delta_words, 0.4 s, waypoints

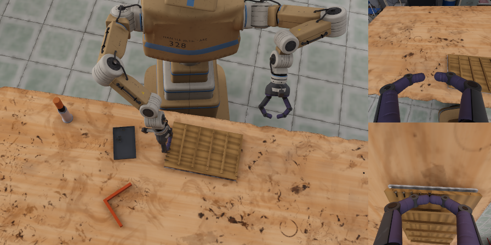R -24 1713 576, 23 97 -10, 21 5 98, 0, tips 0 -7 130, 0 6 130. L 384 1509 614, -3 67 -74, -100 0 4, 17, tips 0 17 130, 0 -16 130. Base. Camera 1742, 2 93 37, 100 -2 0

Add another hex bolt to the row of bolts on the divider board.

R down 4 tipaway 0t500501499i500497498 L right 0 open 1t500500500i500501500 B500500500
